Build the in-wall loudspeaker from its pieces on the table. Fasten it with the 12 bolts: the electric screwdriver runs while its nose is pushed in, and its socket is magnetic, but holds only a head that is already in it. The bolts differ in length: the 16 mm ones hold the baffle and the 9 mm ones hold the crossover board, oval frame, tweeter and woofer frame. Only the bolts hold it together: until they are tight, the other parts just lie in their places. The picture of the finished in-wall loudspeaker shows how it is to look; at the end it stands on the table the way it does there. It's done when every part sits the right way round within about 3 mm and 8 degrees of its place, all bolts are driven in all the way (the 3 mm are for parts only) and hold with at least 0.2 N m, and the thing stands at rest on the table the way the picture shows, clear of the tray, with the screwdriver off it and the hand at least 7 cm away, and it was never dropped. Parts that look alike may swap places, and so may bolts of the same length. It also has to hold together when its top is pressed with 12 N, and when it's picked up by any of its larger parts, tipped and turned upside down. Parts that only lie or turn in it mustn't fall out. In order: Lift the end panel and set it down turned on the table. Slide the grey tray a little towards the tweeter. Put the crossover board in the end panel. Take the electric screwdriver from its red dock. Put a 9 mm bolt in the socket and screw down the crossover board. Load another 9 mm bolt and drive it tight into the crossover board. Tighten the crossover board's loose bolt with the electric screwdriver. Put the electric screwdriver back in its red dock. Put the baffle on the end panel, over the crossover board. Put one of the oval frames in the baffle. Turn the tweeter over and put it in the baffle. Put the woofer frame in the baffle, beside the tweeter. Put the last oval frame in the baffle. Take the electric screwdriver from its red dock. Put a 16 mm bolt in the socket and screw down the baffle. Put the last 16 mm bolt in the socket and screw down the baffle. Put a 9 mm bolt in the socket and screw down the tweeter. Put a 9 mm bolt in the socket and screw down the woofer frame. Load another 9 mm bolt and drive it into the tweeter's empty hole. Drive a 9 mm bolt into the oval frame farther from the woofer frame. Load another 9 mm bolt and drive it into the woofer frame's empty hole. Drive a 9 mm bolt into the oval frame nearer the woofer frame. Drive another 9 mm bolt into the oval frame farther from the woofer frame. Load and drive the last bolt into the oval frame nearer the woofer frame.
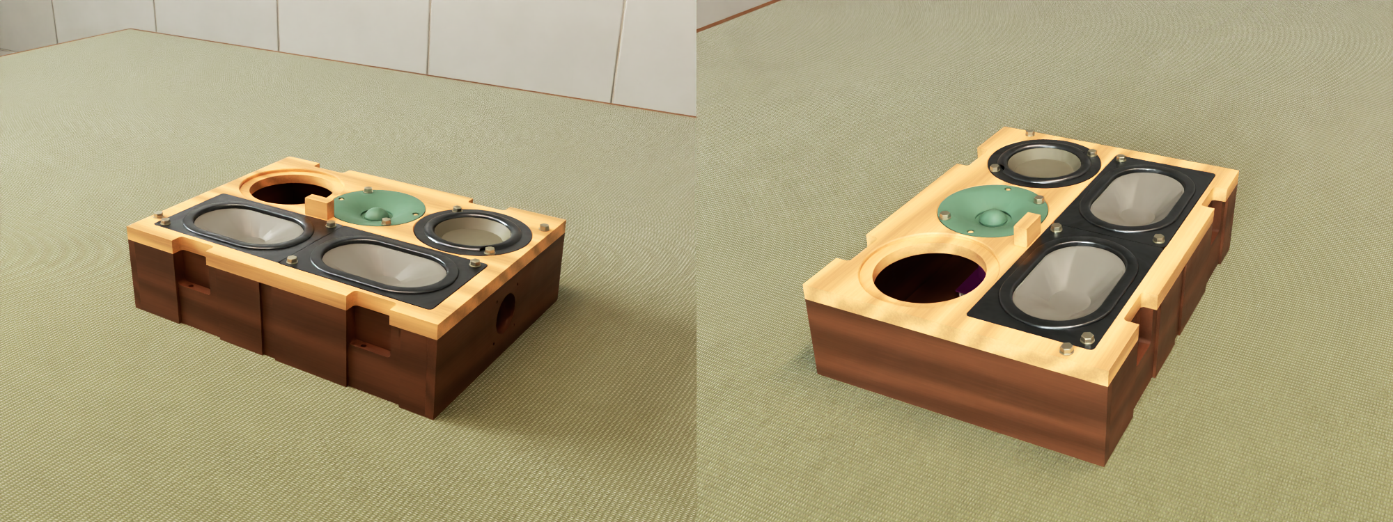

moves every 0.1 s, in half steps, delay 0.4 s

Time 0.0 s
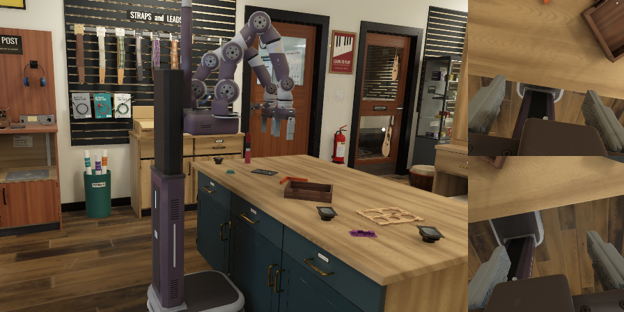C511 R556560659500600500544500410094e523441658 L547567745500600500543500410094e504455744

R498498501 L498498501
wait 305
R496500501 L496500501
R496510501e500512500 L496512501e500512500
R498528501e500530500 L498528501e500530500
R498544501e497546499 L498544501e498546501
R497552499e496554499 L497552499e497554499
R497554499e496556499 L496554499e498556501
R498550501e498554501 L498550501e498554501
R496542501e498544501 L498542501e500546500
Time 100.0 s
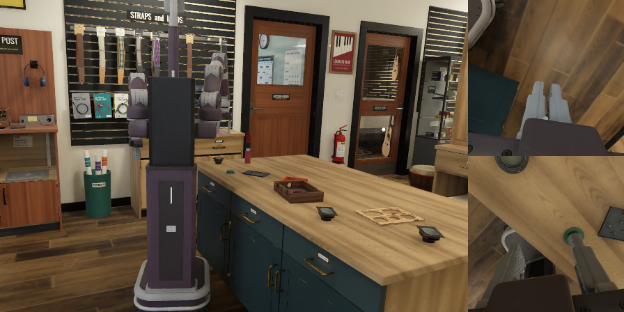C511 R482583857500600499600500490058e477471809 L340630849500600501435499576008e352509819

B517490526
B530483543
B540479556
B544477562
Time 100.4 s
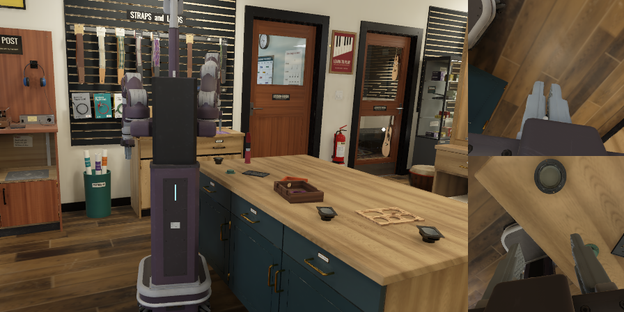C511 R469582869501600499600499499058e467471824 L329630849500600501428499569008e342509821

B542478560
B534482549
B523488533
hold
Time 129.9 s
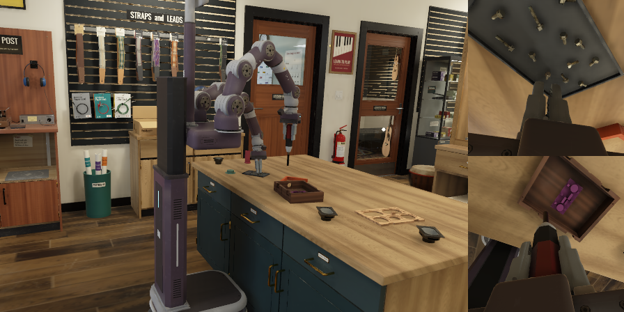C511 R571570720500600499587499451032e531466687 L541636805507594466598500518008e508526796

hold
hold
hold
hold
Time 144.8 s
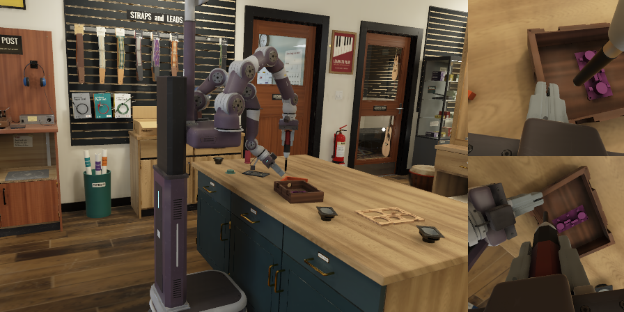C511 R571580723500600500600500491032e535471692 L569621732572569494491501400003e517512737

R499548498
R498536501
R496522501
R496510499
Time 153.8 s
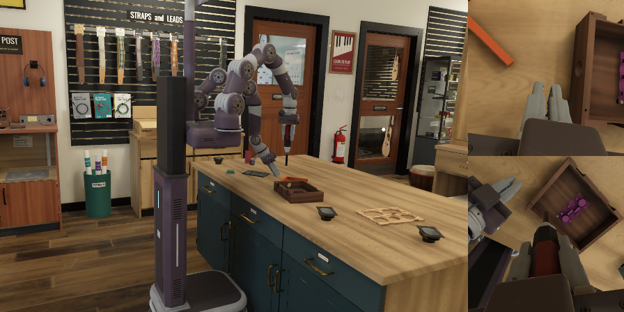C511 R571571727500600499592500461032e532468692 L562625749554584503525487404008e518508745

L461506579484444529500
L463506578484444527500
L464508580484444527500e493516560
Re503502503 L462510581485444524500
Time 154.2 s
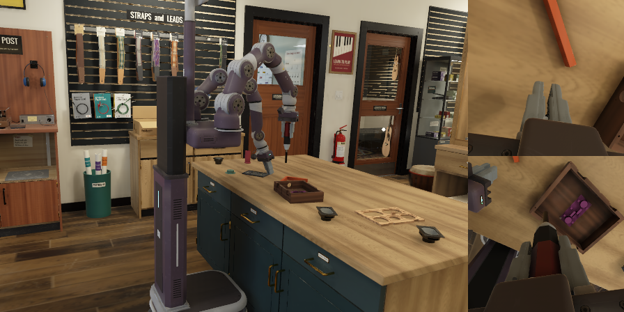C511 R570570729500600500591500459032e531467692 L554627767533594507562484423008e518505757

L463510576486442522500
R500494500500500500500 L471510565483440512500
L472516554480438505500
L479514549480438498500
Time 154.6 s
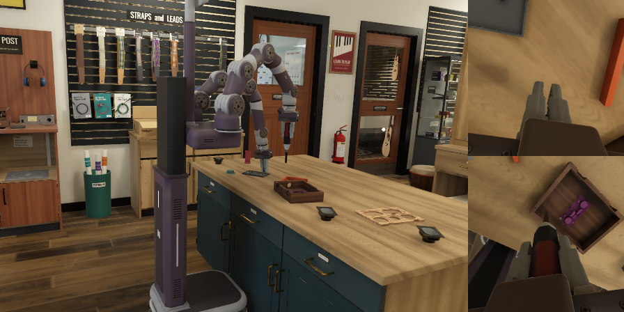C511 R570570729500600500591500459032e531468692 L548628781514599505586490450008e517506768

R497496497 L481514549480440498500
L482514546482444498500
L483512544482448498500
L485512537485454499500
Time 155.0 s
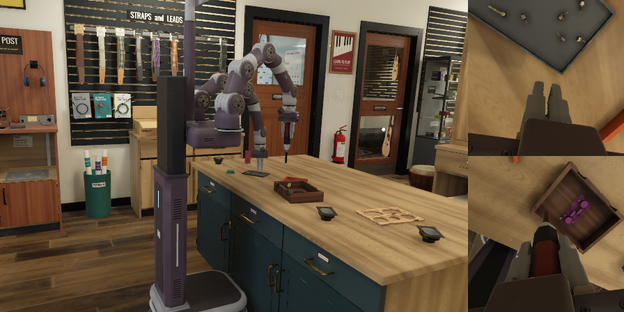C511 R571570729500600500591500459032e531467692 L541631796504600494600496498008e514511781

L488508532487462498500
L491506522491472499500
L494502513496482499500
L498502505498490501500
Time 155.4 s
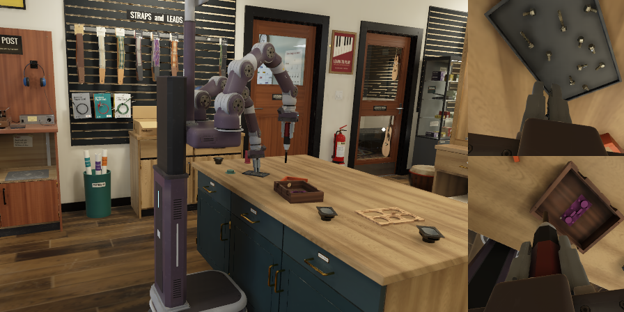C511 R570570729500600500591500459032e531467692 L538635806510598482593497538008e508517792

hold
hold
hold
hold
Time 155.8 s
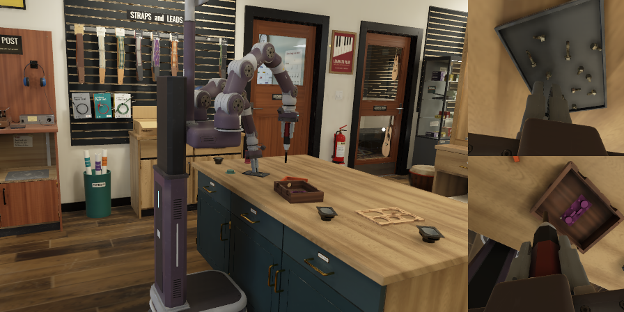C511 R570570729500600500591500459032e531467692 L536636810514597478584500554008e504520797

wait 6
L499498496
L499502496
L499506496499500498500
L499510496
L499510496
L499506496
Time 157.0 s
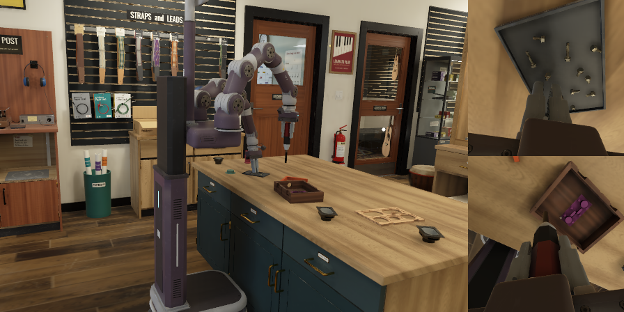C511 R570570729500600500591500459032e531467692 L537637811514597478584500555008e504521797

L499502498
hold
hold
hold
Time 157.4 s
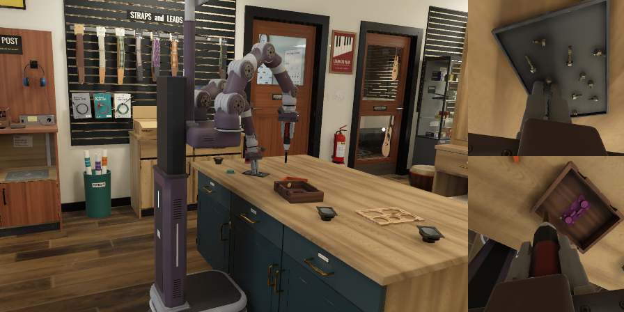C511 R570570729500600500591500459032e531467692 L536639810514596478584500555008e504523797

hold
L499498498500500500497
hold
hold
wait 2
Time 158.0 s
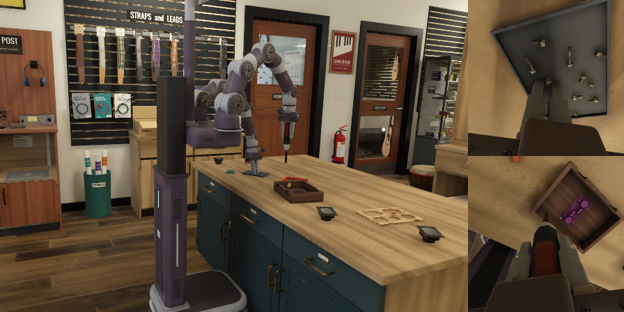C511 R570570729500600500591500459032e531467692 L537639810514596478584500555008e504523797

hold
hold
L499496498
L499492498
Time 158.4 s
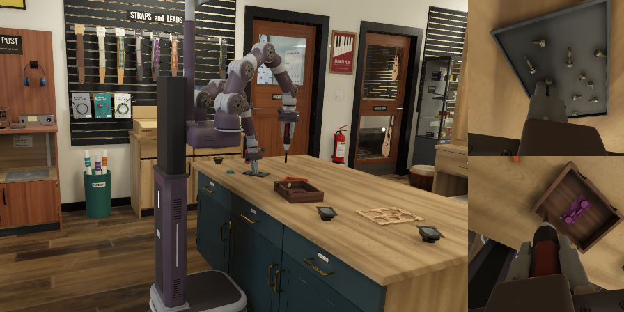C511 R570570729500600500591500459032e531467692 L537639810514596478584500555002e504523797

L499488498
L499484498
L499484498
L497486497
hold
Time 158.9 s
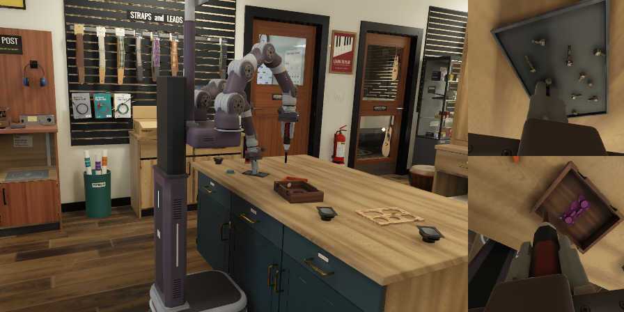C511 R570570729500600500591500459032e531467692 L537638810514596478584500555002e504523797

hold
L499498498
hold
hold
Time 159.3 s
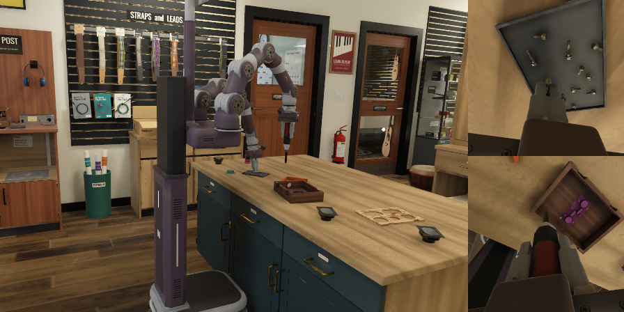C511 R570570729500600500591500459032e531467692 L537636810514596478584500555002e504520797

hold
L499496496502502499500
R497500503500498500500 L502492487506514500500
R496504508500494500500 L506486475513530500500
R497506510500492500500 L511482464517544501500
R497506510502492499500 L513478458520552502500
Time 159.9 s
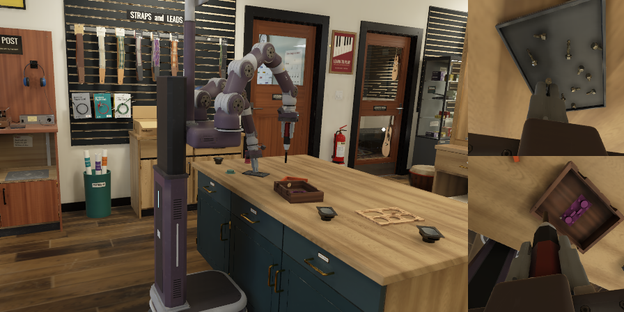C511 R570570729500600500591500459032e531467692 L537636810514596478584500555002e504520797

R496506508502494499500 L513478451520558504500
R496504506500494500500 L515476451522562503500
R496504506500494500500 L514476449524564502500
R498504505 L515476451525564500500
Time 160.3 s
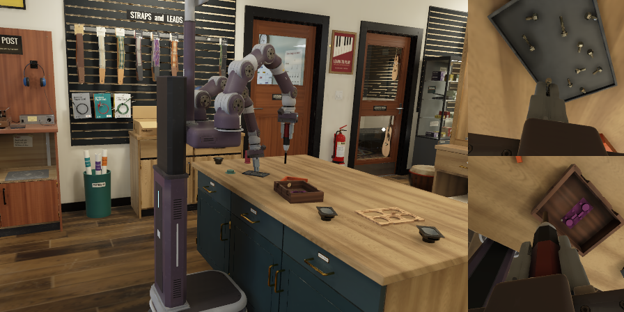C511 R570571731500600500593500462032e532469694 L538633805510598484594496533002e507516793

R498504501 L521480444522562490500
R497500499 L527482438520558478500e501478442
R497498499 L530484435520554472500
L529484431523552467500
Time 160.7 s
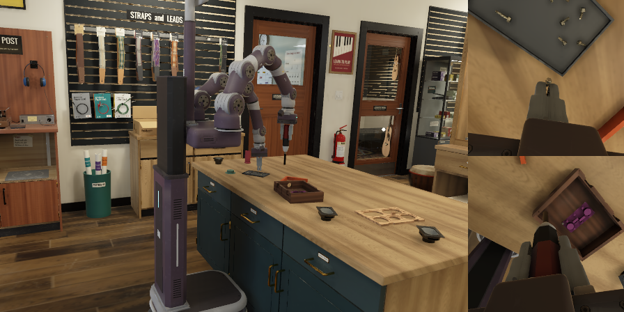C511 R569573733500600500594500466032e532470695 L542629795504600498599496488002e513509782

R497498499 L533482430524550464500
R497500499500498500500 L534484427524550464500
L535484429524550464500
L533484430525550462500
